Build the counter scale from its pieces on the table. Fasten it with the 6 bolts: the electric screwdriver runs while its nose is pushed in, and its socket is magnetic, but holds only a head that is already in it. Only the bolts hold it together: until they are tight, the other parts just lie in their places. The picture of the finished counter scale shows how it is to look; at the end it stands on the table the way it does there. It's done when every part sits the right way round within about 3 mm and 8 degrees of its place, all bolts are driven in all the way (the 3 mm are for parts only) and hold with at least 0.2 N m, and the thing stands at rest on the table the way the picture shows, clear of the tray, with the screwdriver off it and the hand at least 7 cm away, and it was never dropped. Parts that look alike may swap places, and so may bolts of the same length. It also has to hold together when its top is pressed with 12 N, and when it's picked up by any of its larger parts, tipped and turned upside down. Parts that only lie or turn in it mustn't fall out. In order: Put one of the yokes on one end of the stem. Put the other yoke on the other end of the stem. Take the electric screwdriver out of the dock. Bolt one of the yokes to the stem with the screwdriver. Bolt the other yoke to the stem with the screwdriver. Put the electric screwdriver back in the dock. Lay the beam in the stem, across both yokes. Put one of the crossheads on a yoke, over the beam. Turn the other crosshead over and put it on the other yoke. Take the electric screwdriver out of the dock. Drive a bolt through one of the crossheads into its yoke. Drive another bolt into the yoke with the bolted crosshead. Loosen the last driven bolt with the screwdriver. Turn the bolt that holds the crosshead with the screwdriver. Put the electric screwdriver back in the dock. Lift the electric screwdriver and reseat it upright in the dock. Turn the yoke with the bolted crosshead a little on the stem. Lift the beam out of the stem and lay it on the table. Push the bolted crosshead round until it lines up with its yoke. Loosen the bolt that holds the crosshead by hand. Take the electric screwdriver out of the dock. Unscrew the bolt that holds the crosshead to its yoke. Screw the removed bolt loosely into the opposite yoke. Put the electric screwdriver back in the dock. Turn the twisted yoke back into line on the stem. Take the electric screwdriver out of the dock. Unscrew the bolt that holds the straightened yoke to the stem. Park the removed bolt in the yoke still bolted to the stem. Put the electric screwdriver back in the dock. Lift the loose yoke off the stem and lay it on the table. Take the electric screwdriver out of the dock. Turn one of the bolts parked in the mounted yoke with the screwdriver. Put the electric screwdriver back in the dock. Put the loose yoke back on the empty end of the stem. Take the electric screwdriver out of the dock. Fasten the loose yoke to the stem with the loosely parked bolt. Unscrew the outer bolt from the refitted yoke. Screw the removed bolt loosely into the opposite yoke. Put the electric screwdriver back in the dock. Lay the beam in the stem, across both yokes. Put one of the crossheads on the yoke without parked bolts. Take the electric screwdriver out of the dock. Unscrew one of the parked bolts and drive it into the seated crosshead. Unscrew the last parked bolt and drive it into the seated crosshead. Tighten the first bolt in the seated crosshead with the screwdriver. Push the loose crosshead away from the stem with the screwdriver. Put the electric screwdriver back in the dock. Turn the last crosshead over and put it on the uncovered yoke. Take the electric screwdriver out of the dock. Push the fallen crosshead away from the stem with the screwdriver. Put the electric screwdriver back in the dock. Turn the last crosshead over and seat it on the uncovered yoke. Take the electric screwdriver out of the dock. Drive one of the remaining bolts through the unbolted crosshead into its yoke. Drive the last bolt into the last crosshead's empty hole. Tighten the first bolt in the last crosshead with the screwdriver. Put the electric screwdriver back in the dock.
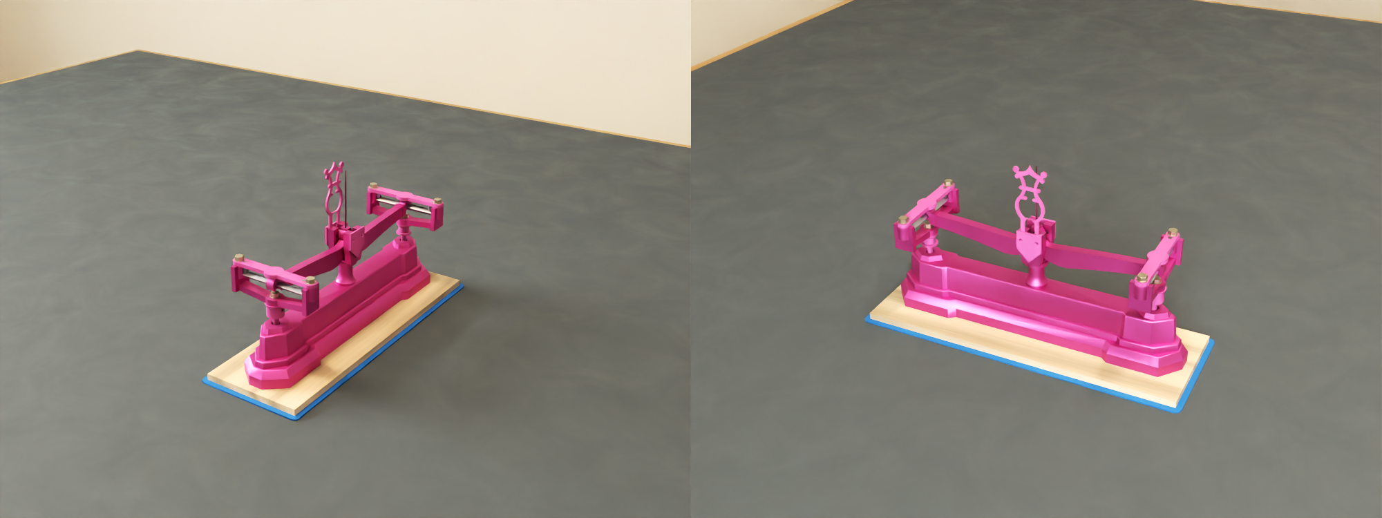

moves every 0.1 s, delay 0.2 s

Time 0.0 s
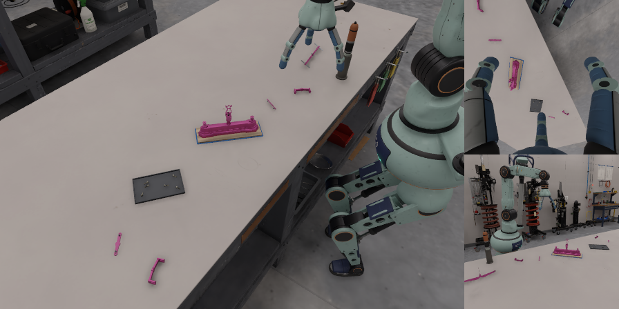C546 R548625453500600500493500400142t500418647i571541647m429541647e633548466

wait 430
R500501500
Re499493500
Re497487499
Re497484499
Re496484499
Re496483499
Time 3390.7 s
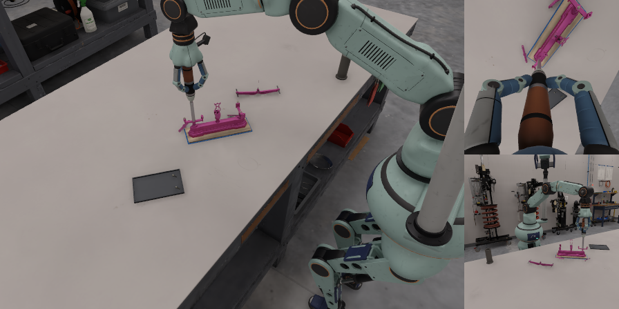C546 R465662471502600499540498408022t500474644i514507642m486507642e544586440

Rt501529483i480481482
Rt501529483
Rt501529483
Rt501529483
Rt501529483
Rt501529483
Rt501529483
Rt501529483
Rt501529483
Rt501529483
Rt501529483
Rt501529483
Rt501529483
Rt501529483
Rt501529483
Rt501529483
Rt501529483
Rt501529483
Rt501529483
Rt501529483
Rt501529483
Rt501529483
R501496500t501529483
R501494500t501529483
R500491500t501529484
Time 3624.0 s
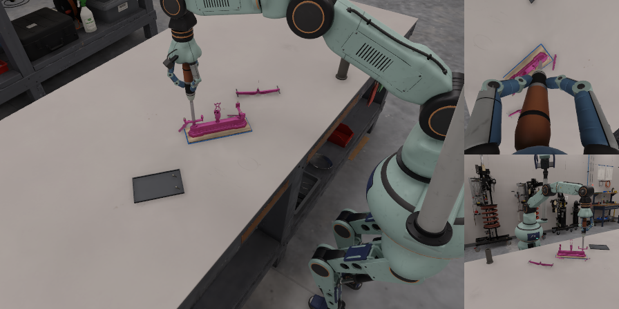C546 R463661473501600497432503574022t500475644i514507642m486507642e543590441

R499499498500456500500
R500499497500456500500
R501499497500455500500
R501499497500456500500
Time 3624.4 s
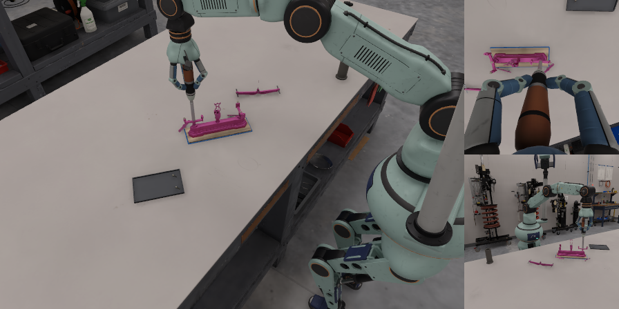C546 R463661472503600497401503515022t500475644i514507642m486507642e542592441

R500499498500456500500
R501499498500456500500
R502499498500455500500
R502499498500455500500
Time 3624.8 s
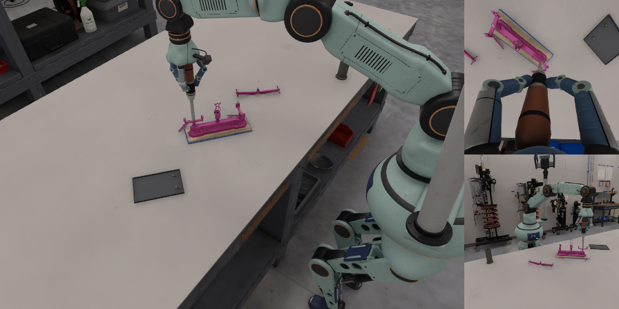C546 R463661471504600500418503443022t500475644i514507642m486507642e542590440

R501499498500456500500
R502499499500456500500
R502499500500456500500
R503499500500456500500
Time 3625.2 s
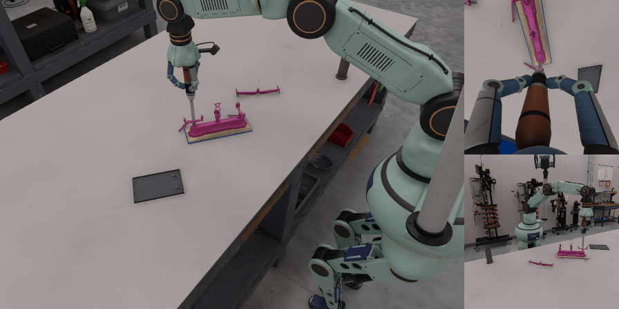C546 R464661470503600502473503404022t500475644i514507642m486507642e543587438

R503499500500459500500
R502499500500468500500
R501499500500479500500
R500499500500490501500m520483483
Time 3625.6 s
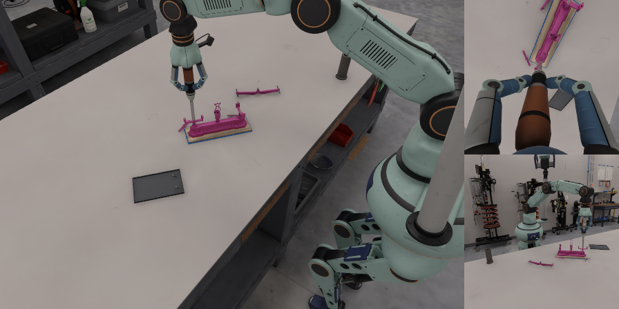C546 R465661470502600503527502404022t500475644i514507642m486507642e544585438

hold
R501499500500500500500
R500499500
hold
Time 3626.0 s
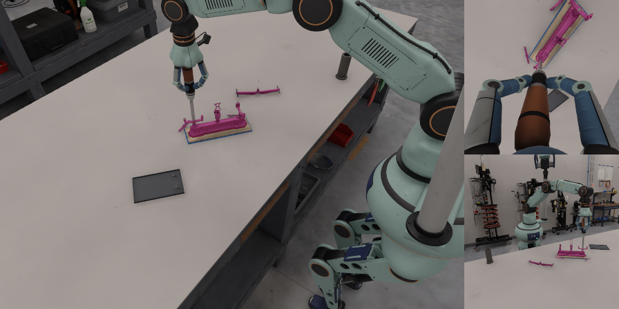C546 R465661471500600503540503408022t500475644i514507642m486507642e545583438

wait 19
R500498500
R501496500
R501493500t500528484
R500490500
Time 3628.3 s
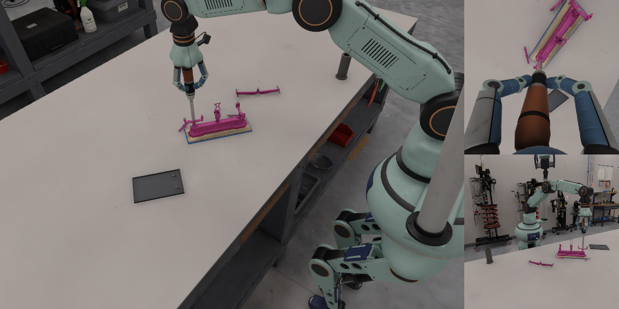C546 R465661471501600503540503408022t500475644i514507642m486507642e545584438

R500489500
R500488500
R500488499
R500490498
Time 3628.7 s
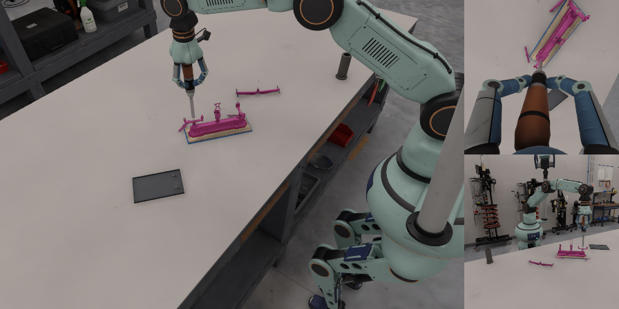C546 R465657471500600503540503408022t500475644i514507642m486507642e546583438

R500494498
R500496499
hold
hold
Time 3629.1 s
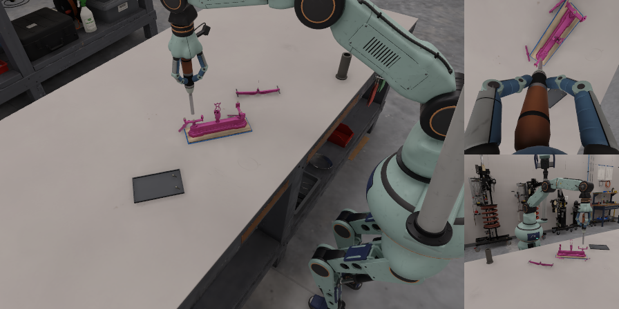C546 R465654470500600503540503408022t500475644i514507642m486507642e546582437

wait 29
R500499500501501500500
R500499500501505501500
R500499499500511501500
R500500499500518501500
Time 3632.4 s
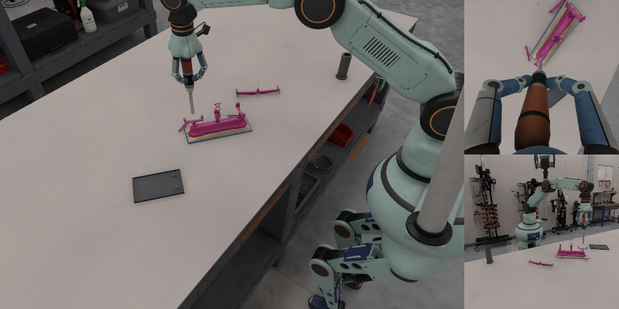C546 R465654470500600504538503408022t500475644i514507642m486507642e546581437

R500500500500524501500
R500500500499529501500
R500500499499532501500
R500501499500533501500
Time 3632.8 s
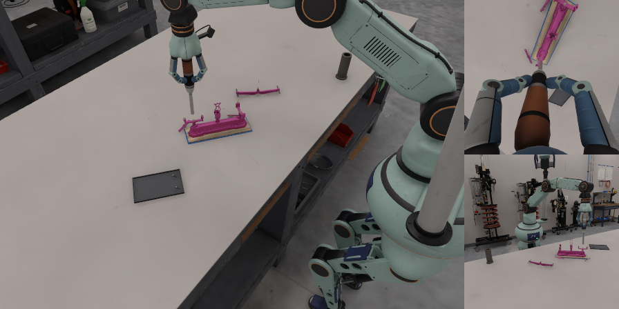C546 R465654470500600504508504400022t500475644i514507642m486507642e546582437

R500500500500532502500
R500500500500532502500
R500500500500533501500
R500501500499533501500
